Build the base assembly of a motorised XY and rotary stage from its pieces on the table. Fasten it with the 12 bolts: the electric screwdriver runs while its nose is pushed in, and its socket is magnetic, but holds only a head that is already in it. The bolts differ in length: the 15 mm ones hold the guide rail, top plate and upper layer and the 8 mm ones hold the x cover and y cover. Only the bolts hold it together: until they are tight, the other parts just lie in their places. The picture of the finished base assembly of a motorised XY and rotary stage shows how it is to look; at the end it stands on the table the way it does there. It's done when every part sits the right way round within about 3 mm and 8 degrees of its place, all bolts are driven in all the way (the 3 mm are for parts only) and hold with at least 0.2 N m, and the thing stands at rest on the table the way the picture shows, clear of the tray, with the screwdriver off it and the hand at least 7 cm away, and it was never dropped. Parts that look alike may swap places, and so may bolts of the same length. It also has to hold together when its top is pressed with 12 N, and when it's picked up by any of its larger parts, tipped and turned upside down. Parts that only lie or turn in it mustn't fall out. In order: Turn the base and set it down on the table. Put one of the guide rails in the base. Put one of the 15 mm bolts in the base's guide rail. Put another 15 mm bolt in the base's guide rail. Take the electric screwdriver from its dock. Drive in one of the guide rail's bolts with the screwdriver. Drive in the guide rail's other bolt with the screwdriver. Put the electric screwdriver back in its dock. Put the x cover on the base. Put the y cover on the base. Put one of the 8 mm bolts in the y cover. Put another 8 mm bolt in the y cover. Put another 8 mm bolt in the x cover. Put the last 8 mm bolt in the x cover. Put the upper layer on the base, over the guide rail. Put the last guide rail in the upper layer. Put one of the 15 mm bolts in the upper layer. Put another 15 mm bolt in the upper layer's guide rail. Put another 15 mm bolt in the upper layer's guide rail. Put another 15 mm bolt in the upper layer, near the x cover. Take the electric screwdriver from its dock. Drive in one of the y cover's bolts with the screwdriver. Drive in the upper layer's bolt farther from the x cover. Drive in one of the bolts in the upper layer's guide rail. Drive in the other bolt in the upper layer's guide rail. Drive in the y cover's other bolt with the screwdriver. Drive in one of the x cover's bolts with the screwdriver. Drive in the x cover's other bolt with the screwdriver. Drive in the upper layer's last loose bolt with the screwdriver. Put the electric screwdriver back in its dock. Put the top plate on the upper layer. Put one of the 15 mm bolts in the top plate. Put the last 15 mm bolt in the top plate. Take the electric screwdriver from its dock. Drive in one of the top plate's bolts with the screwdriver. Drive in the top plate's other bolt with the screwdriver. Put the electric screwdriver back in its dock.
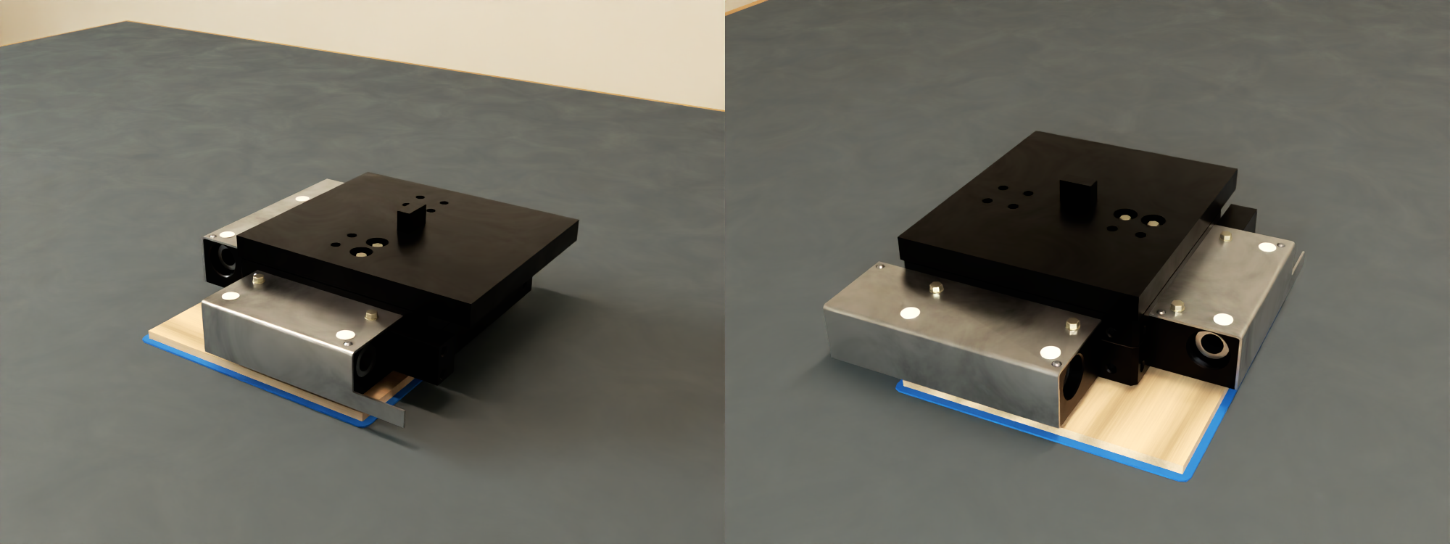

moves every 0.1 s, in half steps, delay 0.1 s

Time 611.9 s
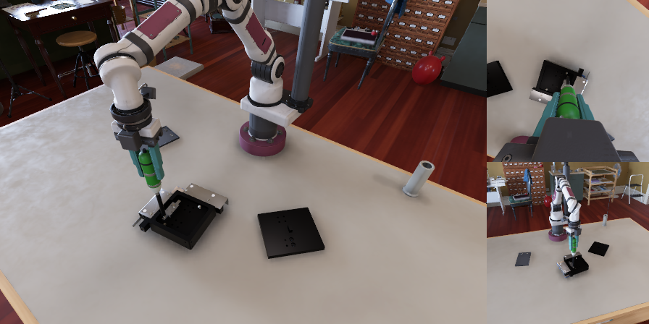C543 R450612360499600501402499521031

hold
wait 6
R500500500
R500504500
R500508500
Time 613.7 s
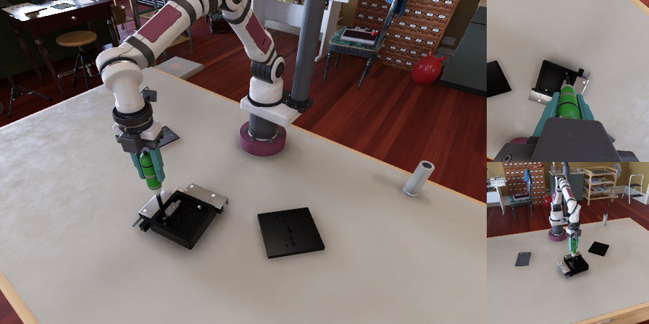C543 R450614360499600501402499521031

hold
hold
R500508500
hold
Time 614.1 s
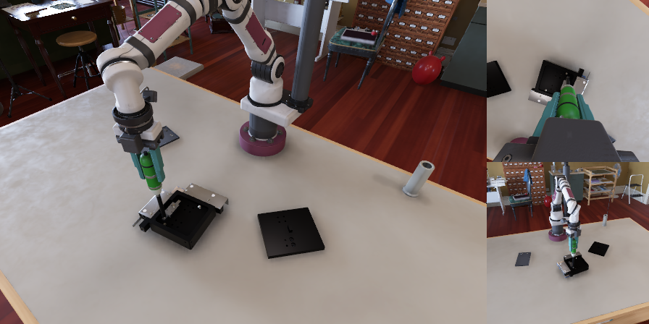C543 R450615360499600501402499521031

hold
hold
R502508499
hold
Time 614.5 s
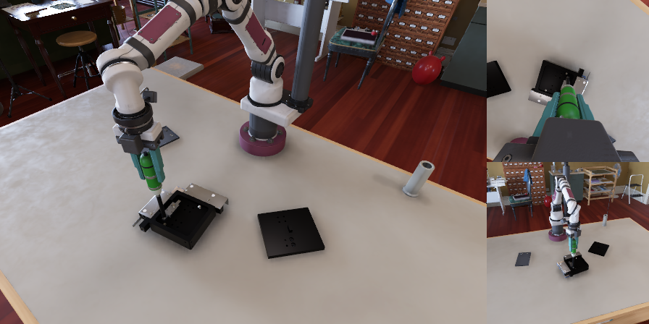C543 R450615360499600501402499521031

hold
R501508502
hold
hold
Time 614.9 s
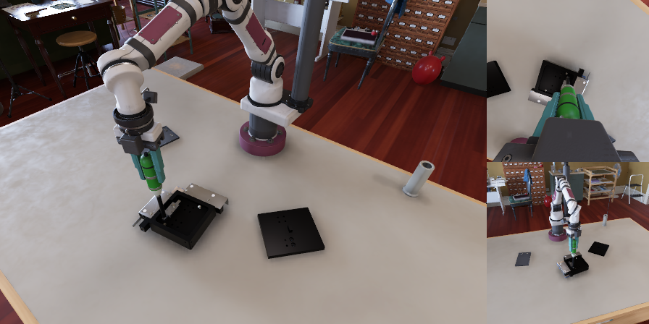C543 R450615360499600501402499520031

R500508500
hold
hold
hold
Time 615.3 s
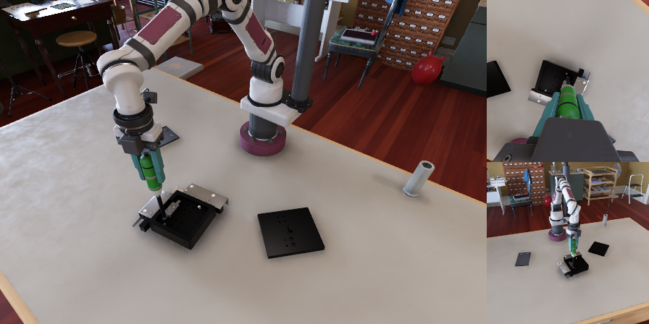C543 R450615360499600501402499521031

hold
hold
R500508500
hold
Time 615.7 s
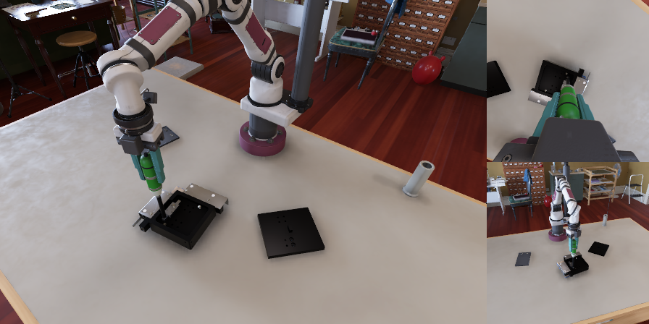C543 R450615360499600501402499521031

hold
R502508501
hold
hold
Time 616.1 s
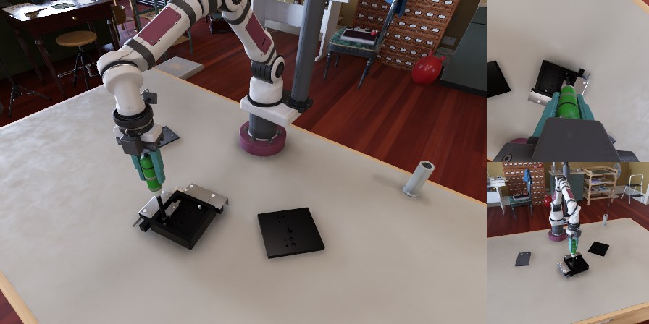C543 R450616360499600501402499520031

R500508500
hold
hold
hold
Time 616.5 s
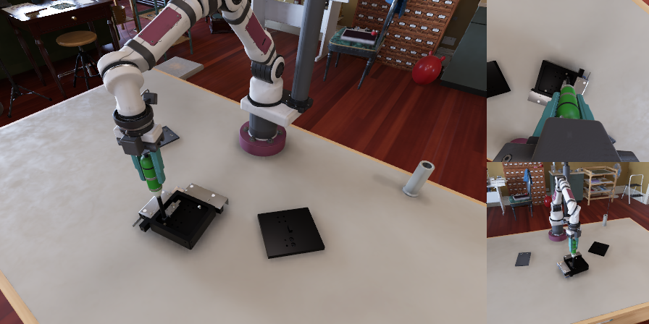C543 R450616360499600501402499520031

hold
R501508502
hold
R500508500
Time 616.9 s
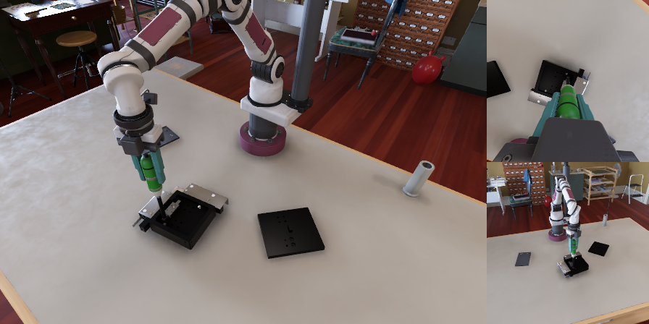C543 R450616360499600501402499520031

hold
hold
R502508501
hold
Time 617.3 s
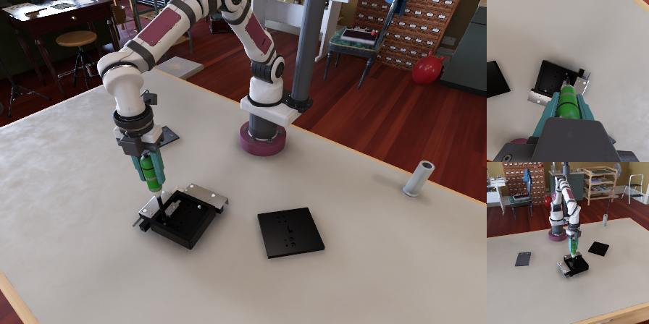C543 R450616360499600501402499520031

hold
R500508500
hold
hold
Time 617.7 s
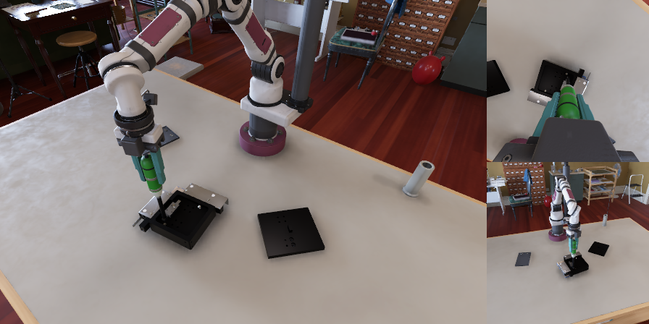C543 R450616360499600501402499520031

hold
hold
hold
hold
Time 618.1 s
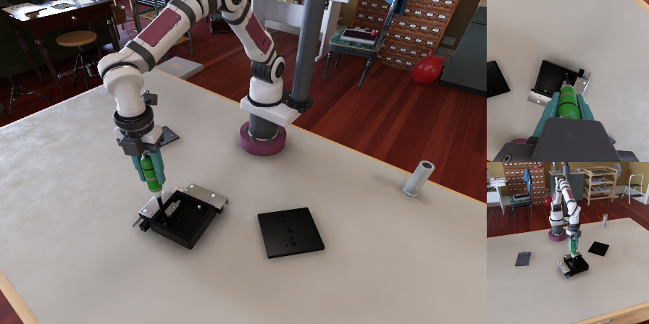C543 R450616360499600501402499520031

hold
R501504502
R500496500
R501486502
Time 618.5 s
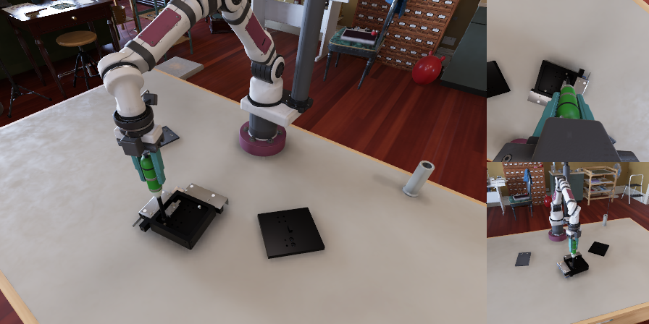C543 R450616360499600501402499520031

R501480504
R505476511
R511484524
R515492535
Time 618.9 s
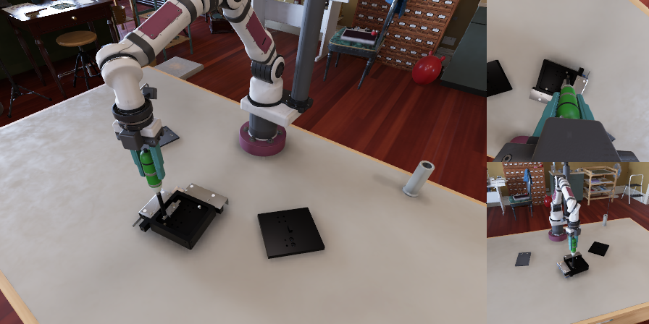C543 R451612362499600501402499521031

R517492536
R515496529
R509502516
R504504507
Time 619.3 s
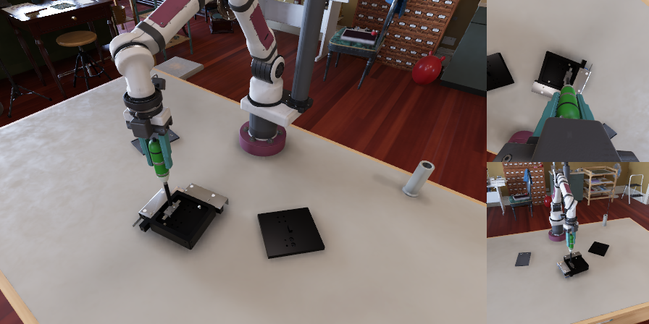C543 R454612368499600501402499521031

hold
hold
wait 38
R501500498
R501502498
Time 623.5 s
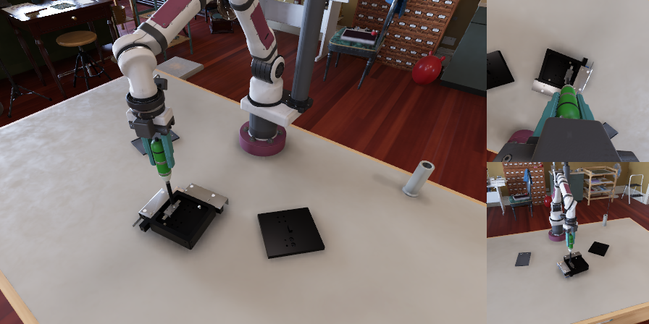C543 R454612369499600501402499521031

R501502498
hold
hold
hold
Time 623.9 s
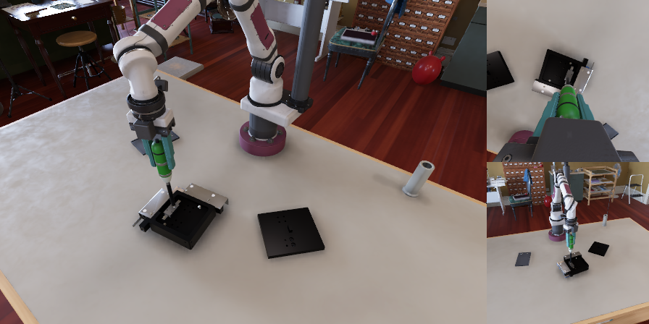C543 R455613368499600501402499521031

hold
hold
hold
hold
hold
R499498502
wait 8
R500500500
R500504500
R500508500
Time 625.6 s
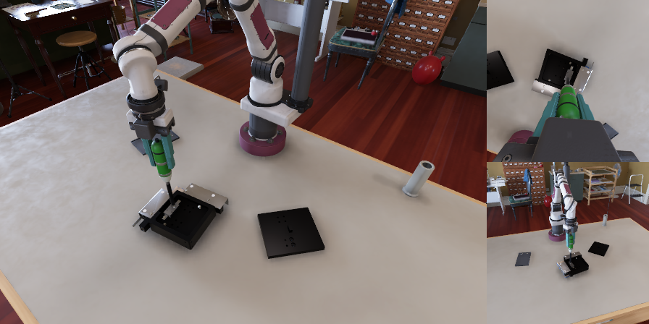C543 R454613369499600501402499521031

R500510500
R500510500
hold
hold
